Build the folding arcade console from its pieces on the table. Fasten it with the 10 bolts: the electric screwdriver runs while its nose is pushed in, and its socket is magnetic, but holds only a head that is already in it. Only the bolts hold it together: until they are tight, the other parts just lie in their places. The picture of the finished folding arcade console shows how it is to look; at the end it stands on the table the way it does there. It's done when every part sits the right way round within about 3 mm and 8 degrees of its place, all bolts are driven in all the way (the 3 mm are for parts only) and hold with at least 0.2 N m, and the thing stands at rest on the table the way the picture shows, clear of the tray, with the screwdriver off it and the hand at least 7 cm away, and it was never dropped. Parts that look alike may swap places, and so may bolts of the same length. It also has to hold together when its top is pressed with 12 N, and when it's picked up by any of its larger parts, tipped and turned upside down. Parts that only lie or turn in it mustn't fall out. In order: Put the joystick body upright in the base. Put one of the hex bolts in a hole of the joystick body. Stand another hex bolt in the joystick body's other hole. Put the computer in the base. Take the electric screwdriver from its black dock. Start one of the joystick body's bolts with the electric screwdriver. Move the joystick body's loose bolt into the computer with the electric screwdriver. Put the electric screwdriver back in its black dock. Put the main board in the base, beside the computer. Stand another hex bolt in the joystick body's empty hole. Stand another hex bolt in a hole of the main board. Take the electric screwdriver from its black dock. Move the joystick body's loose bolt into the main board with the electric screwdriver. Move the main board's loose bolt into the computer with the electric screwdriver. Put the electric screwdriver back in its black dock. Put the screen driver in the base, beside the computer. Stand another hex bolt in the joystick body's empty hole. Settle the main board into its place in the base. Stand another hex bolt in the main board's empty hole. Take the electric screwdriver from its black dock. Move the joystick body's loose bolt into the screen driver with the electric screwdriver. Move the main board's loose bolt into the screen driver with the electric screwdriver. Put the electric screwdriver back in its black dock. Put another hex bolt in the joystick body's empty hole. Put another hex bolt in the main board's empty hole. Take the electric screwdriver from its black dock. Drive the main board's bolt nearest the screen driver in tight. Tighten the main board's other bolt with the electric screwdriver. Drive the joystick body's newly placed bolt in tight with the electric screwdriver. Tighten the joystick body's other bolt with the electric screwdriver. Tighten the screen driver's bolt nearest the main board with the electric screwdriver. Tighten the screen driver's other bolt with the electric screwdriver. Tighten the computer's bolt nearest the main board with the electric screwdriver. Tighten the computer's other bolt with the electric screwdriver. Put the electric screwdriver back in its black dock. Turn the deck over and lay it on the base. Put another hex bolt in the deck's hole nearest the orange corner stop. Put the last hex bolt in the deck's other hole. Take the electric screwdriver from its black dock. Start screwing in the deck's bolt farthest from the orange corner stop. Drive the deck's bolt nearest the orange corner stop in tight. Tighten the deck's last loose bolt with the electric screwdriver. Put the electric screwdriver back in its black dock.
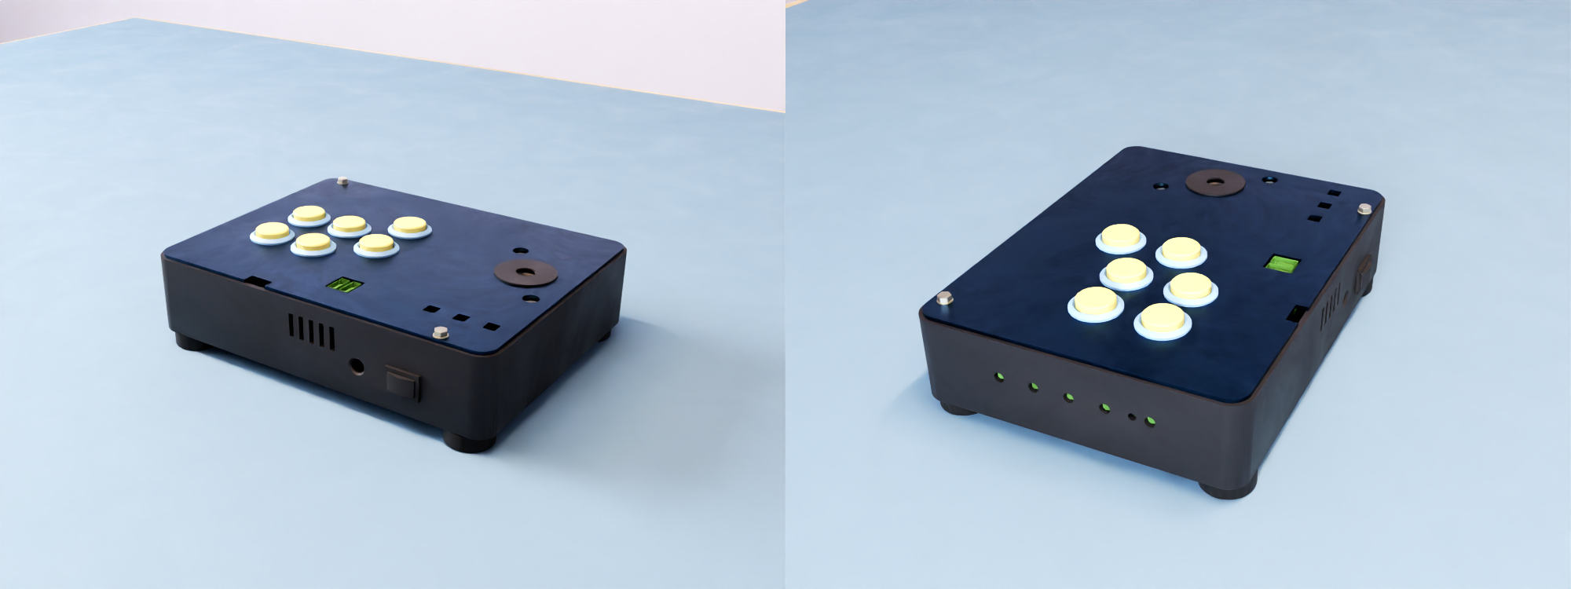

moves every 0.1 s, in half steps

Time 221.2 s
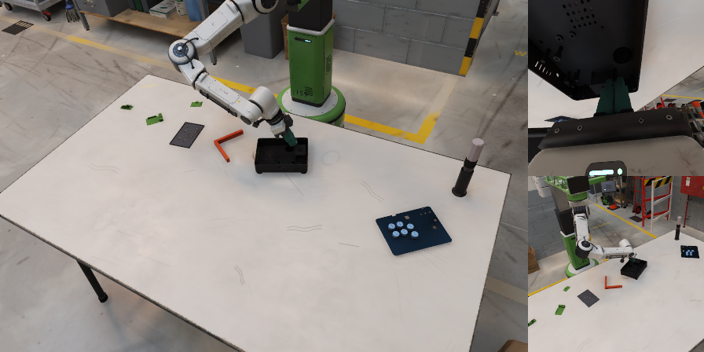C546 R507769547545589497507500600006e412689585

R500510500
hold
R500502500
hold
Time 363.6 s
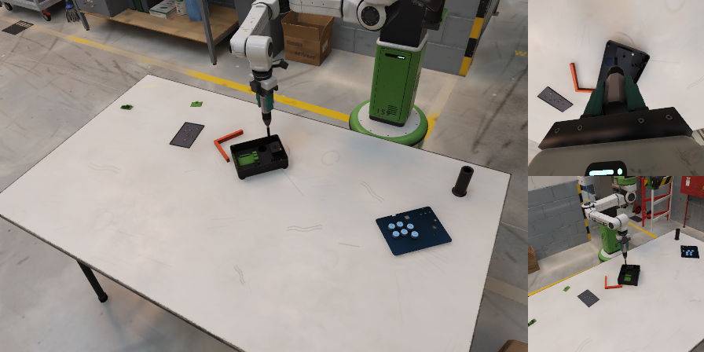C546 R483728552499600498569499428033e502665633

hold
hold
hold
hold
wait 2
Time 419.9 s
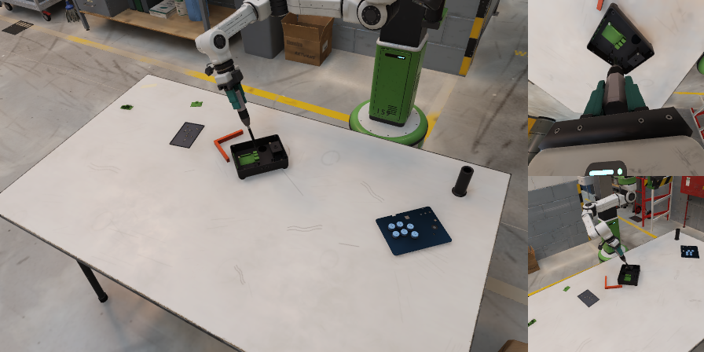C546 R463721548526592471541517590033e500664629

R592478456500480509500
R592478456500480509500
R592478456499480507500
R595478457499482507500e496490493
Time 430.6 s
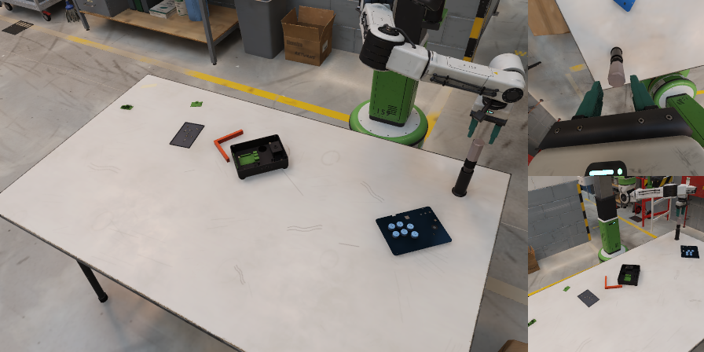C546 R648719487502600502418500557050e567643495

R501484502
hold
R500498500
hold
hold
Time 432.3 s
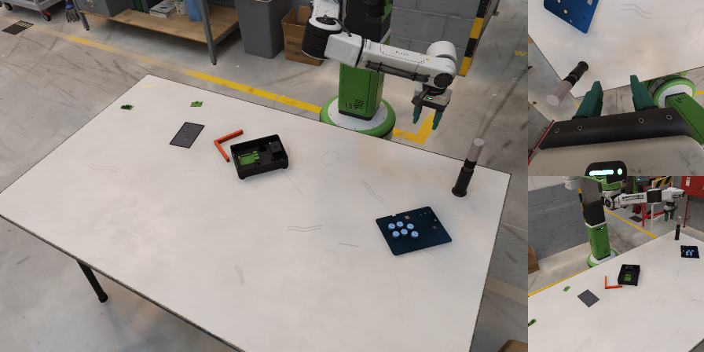C546 R607717505502600502418500557050e529642512

B507433500
B508431500
B508431501
B507431500
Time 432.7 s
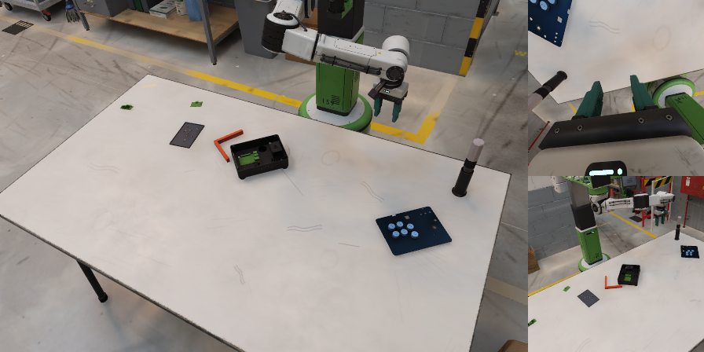C546 R579717517502600502418500557050e501642524

B507431500
B507433500
B507436500
B507439500
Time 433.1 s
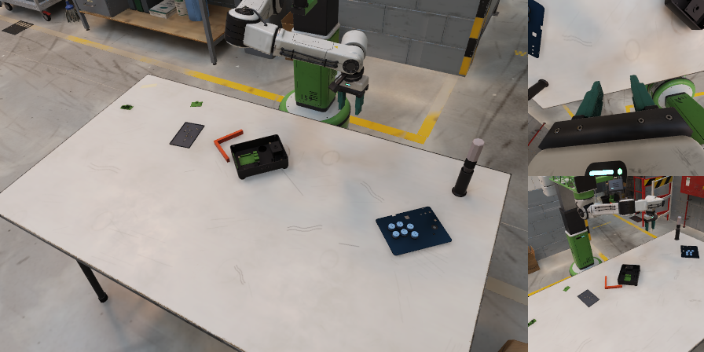C546 R552717529502600502418500557050e474642536

B506444500
B505449500
B505454500
B504460500
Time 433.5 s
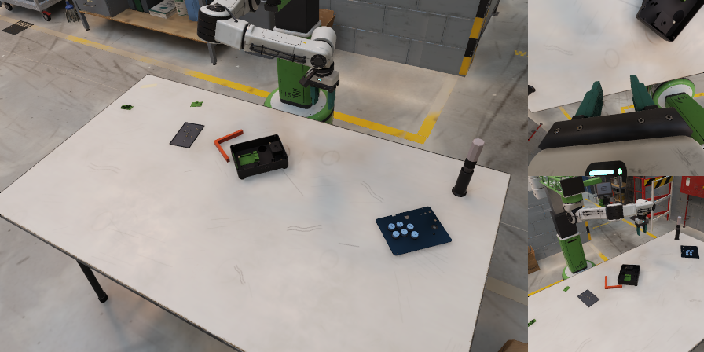C546 R531717538502600502418500557050e452642545

B503467500
B503475500
B502482500
B501490500
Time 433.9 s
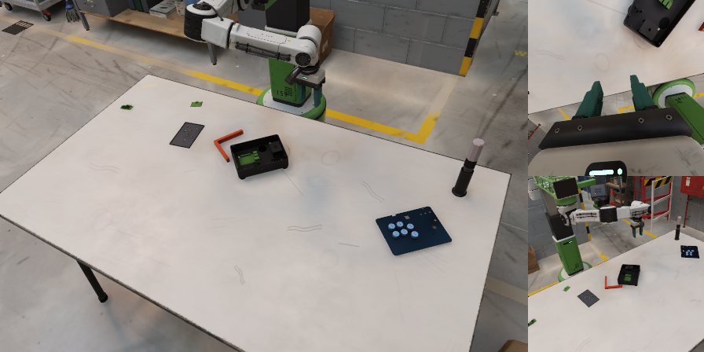C546 R522717542502600502418500557050e441642550

hold
hold
hold
hold
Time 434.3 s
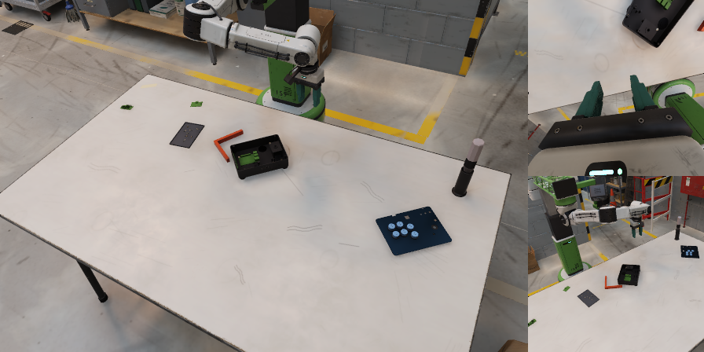C546 R522717542502600502418500557050e441642550

hold
hold
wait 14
R496500502500500500475
R481498503500496500500
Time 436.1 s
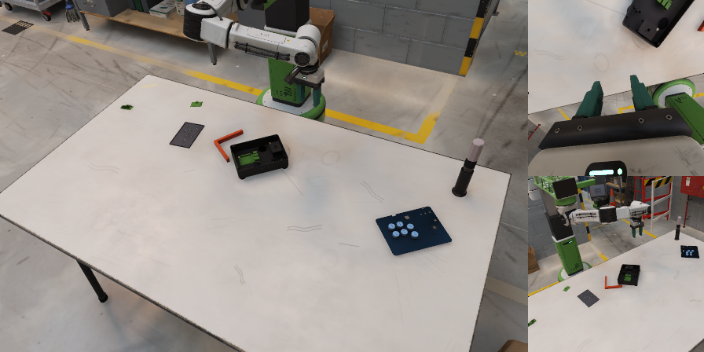C546 R522717542502600502418500557050e440642550

R461498506500490500500
R433496514500484500500
R412494520500482500500
R398492525500478500500
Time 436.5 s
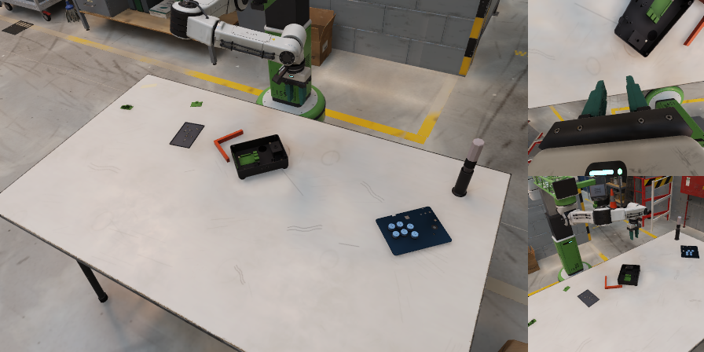C546 R509717544502600502412500548032e428640554

R392494526500476500500
R395496524500476500500
R400496524500476500500
R398498525500476500500
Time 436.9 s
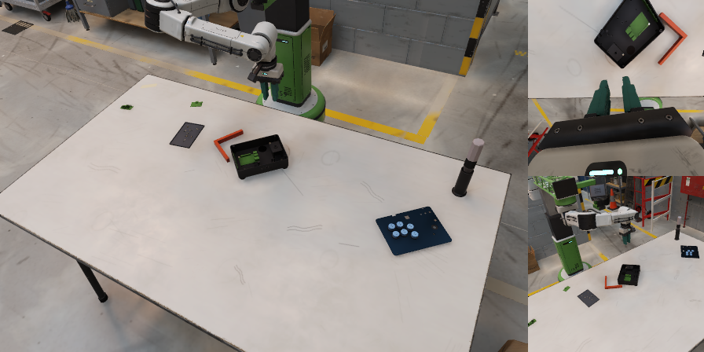C546 R486716550502600502405501532025e406639565

R395502527500476500500
R394504529501476502500
R396504533501476502500
R396506535500476500500
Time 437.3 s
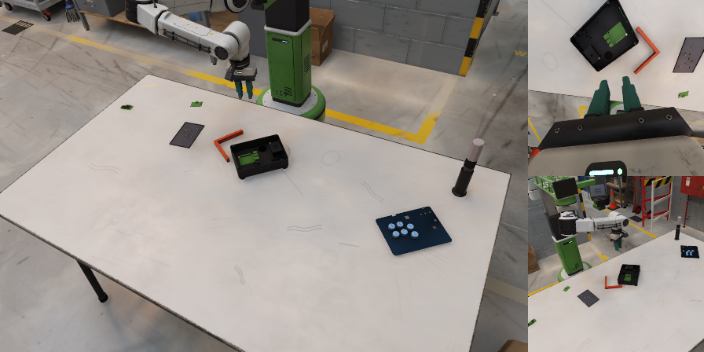C546 R464716556501600502401501514025e387639582

R396510539500476500500
R399512544498476501500
R403516547498474501500
R405518548501474502500
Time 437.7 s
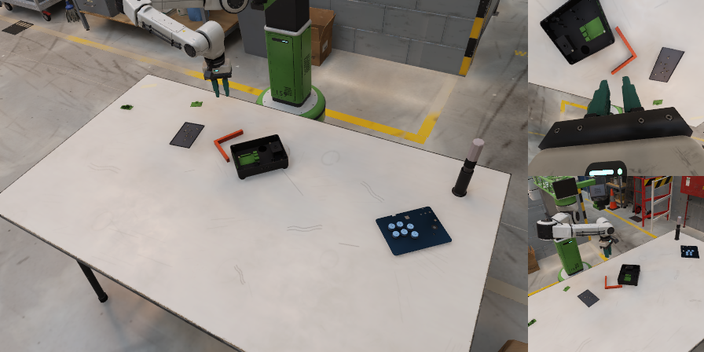C546 R442719565502600501400502496025e372640606

R408520549501476502500
R411524550500476500500
R409528551500476500500
R411530550500476500500
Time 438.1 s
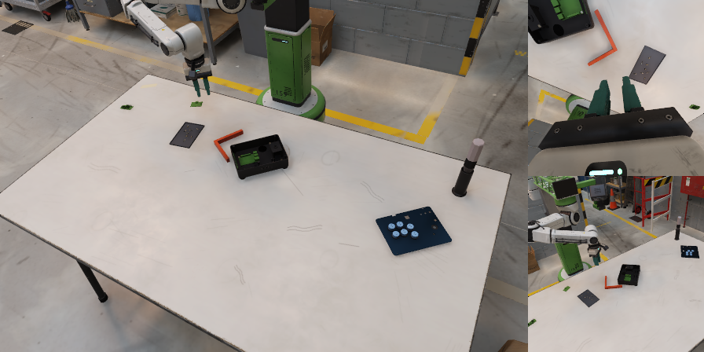C546 R422724575501600501403502478025e365643631

R412532551500476500500
R412532551500476500500
R412534551498476501500
R413534553498476501500
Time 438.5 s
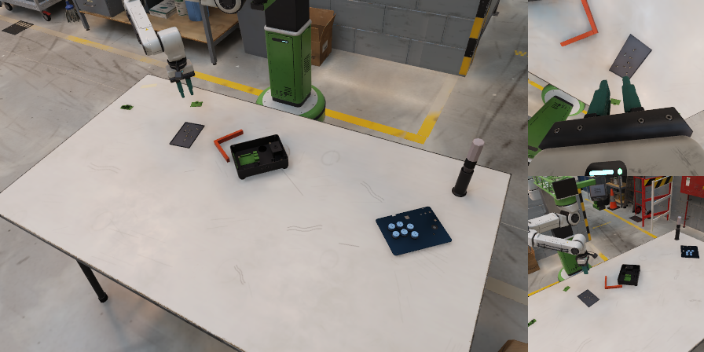C546 R403732586501600501408502461025e366646655

R411532554501476502500
R412532556501476502500
R413534558500476500500
R411534559500476500500
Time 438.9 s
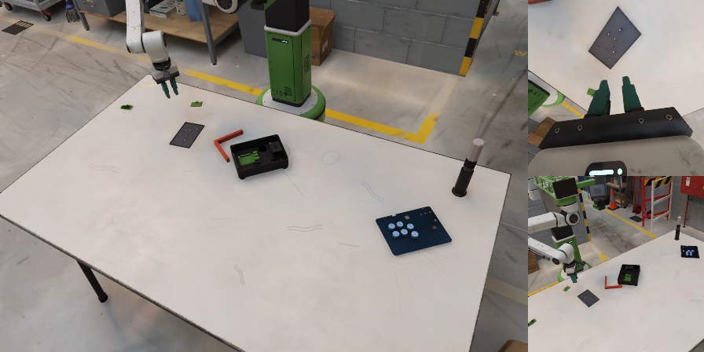C546 R384739598501600501416501445025e370648673

R412534556500476500500
R413534553498474501500
R413534553498474501500
R413534553501476502500
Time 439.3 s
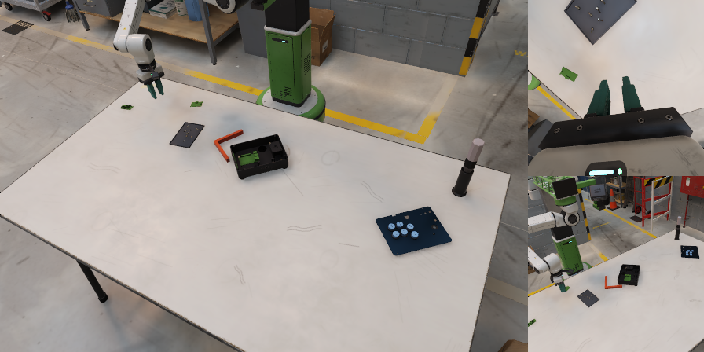C546 R365746610501600500428501431025e375652684

R413534553501476502500e514530527
R414534555500476500500
R414532557498476501500
R414532557499476503500
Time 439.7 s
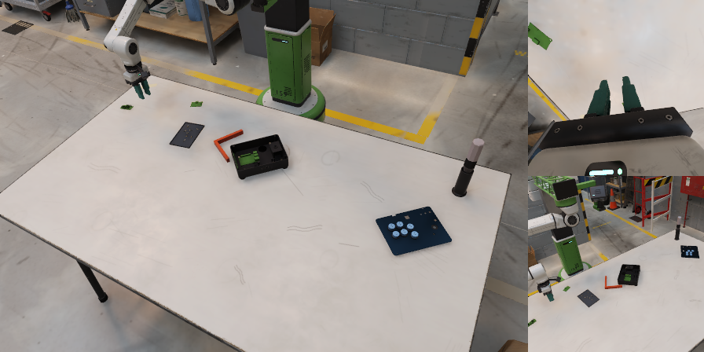C546 R346754622501600500441501419025e377659689

R414534557501476502500
R416534556500476500500
R418532555498476501500
R422532551499478503500
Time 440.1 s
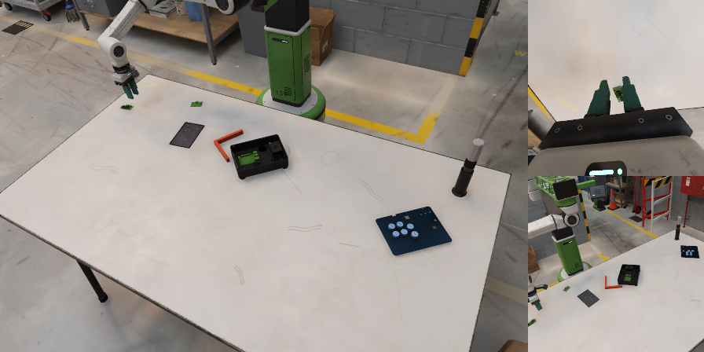C546 R328761634501600500456500410025e378667690

R426530544501480502500
R436526537501482502500
R448524531501486502500
R469522518501492502500
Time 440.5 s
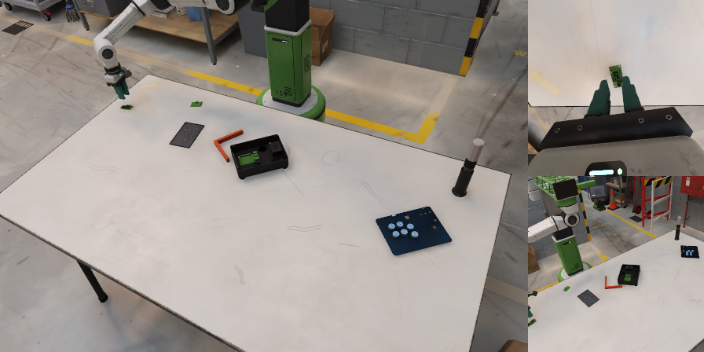C546 R315767643500600500468500405025e376674686

R487520505
R497512499
R500504500500498500500
hold
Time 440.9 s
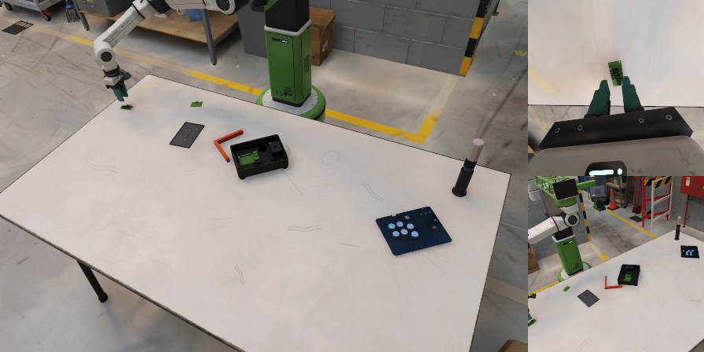C546 R313770644500600500470500405025e376676684

hold
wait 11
R500502500500500500492
R500514500
R500528500
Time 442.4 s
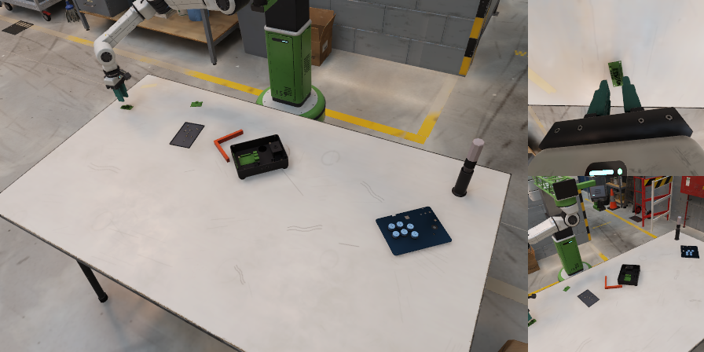C546 R313771644500600500470500405025e376677684

R500540500
R499542498
R497534499
R500522500
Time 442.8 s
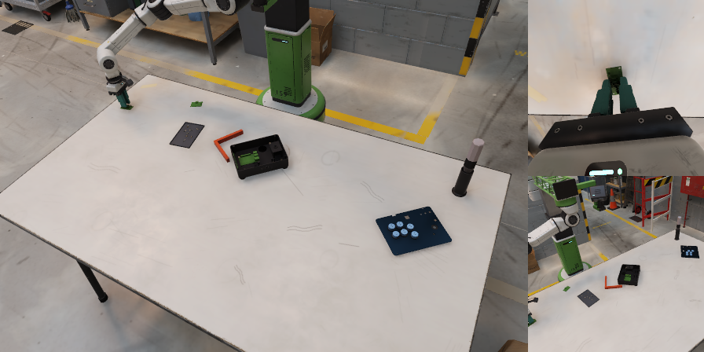C546 R313780643501600500470500405017e375683681

R500510500
hold
hold
hold
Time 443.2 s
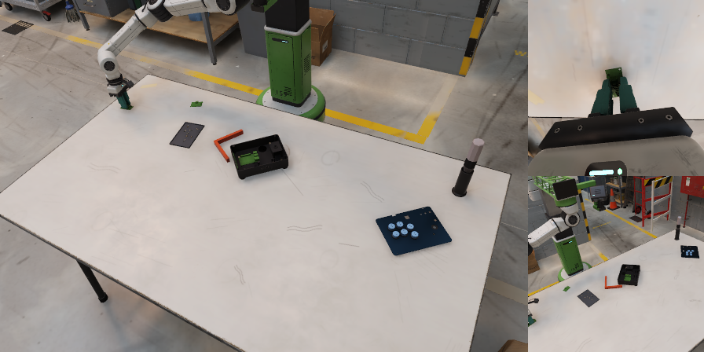C546 R313781643500600500470500405017e375684680

hold
R501498502498500501494
hold
R500500500
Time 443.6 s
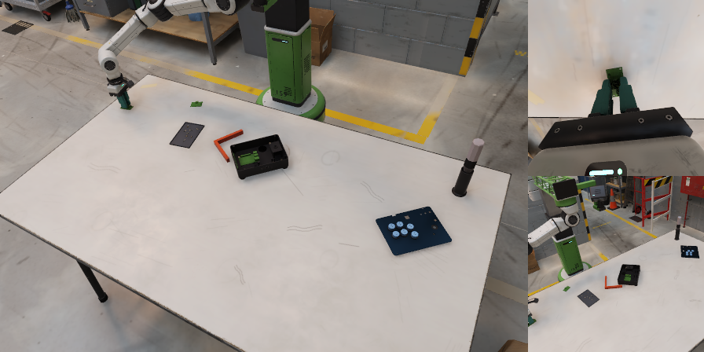C546 R313781644500600499470499405015e376684681

hold
R500500500500500500496
hold
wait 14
R500492500
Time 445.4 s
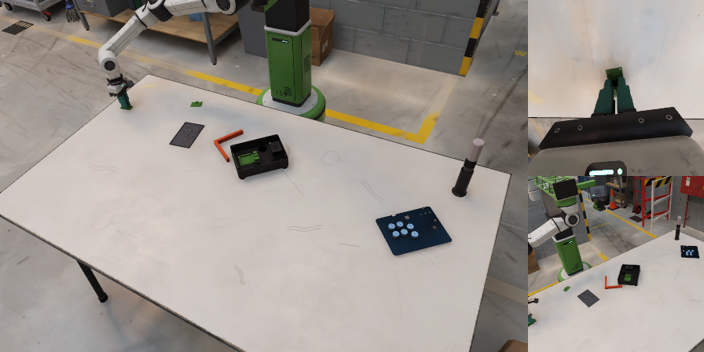C546 R313781644500600499470499405011e376684681

R502476499502502499500
R512464494502506499500
R530458480500512500500
R551464468500520500500
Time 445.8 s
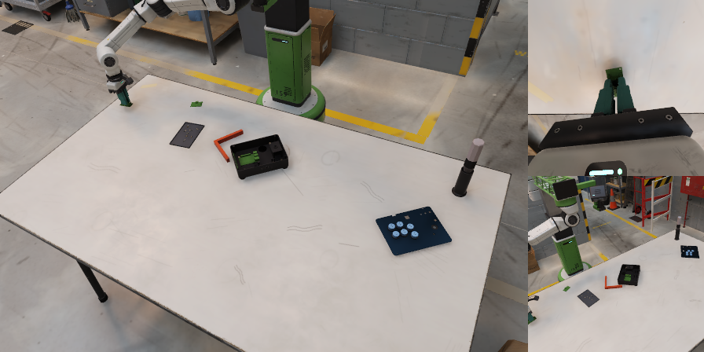C546 R316775642500600500466500406011e376678684

R567476455500528500500
R578488449499532498500
R582492445499536498500
R585494441500538500500
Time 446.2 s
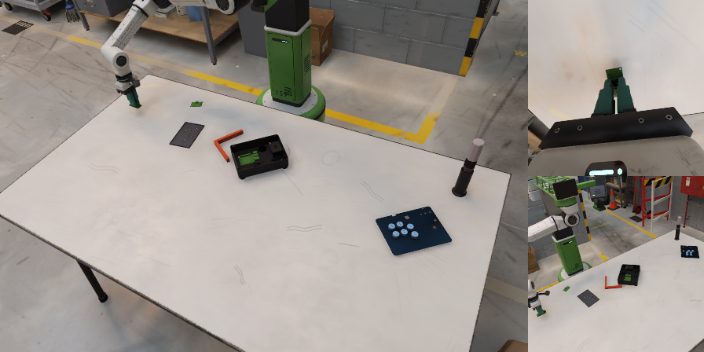C546 R331771631500600500445500416011e377672687

R587496438500538500500
R587494438499538498500
R588492440499540498500
R589490441500540500500e489496479
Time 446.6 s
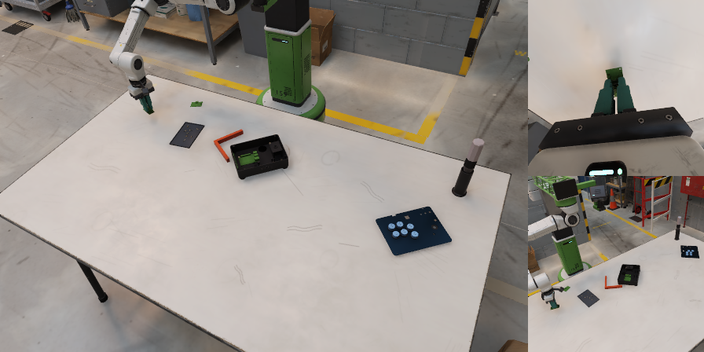C546 R350770618500600500424500435011e375668684

R587492442500538500500
R586496443500538500500
R586498440501540497500
R586496439501540497500
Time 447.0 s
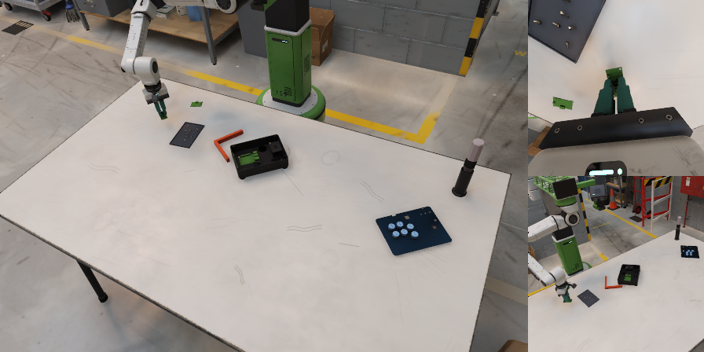C546 R369769606500600500409500460011e371669677

R585494437500540500500
R585492437500538500500e483530444
R587494438500538500500
R586496440500540500500
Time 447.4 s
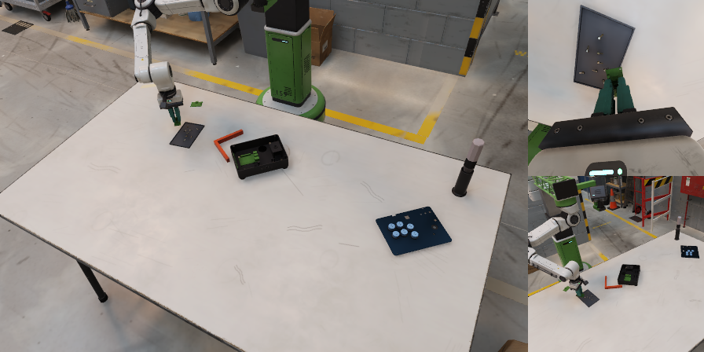C546 R387768592500600501401500487011e368675665

R585496441500540500500
R585498441500540500500e497550423
R586494439500538500500
R586494439500538500500
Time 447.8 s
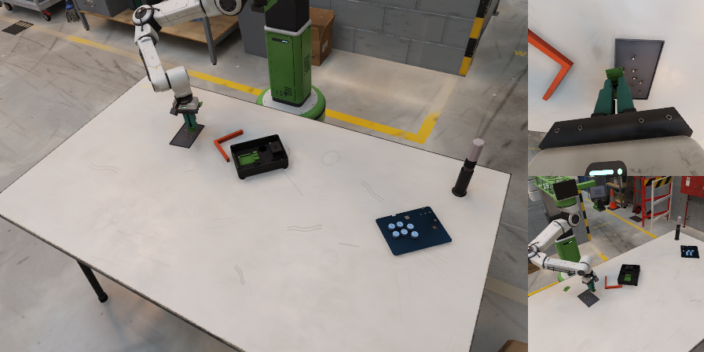C546 R405767579500600501401500516011e367685648

R588494440500538500500
R586494440500540500500e522552406
R586494440500540500500
R586496439500540500500
